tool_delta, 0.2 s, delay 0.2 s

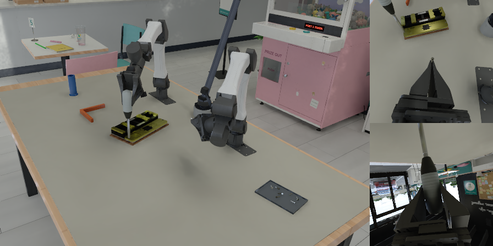R -213 540 1225, -18 50 -85, 98 0 -21, 37. L 50 578 1154, -58 59 57, 79 25 56, 2. Camera 723, 1 45 89, 100 -3 0

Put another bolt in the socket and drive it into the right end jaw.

R500500500500500500490 L532520521498511502498
